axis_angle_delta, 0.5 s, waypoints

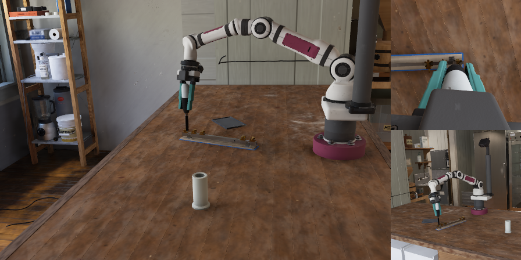R 557 -83 132, 10 23 -97, 91 -41 0, 30. Camera 206 1356 516, 20 -93 -31, -98 -20 -4

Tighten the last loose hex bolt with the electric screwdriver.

position: 0.1 0.0 0.8; gripper: 0.0
